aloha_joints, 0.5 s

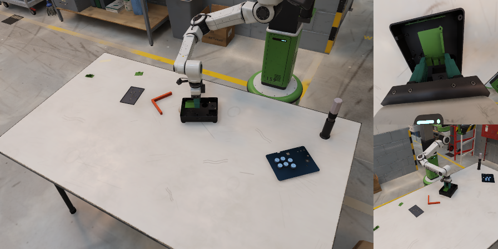R joints 92 70 -102 104 -113 83 81, 661 -224 835, 0 1 -100, -90 -43 -1, 43. Torso joints 445. Base. Camera 1645 388 1897, -56 -40 -73, -50 86 -9
[1.602, 1.215, -1.788, 1.824, -1.966, 1.457, 1.412, 0.46, 0.445, 0.000, 0.000, 0.000]

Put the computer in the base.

[1.597, 1.170, -1.840, 1.756, -2.013, 1.406, 1.390, 0.36, 0.445, 0.000, 0.000, 0.000]
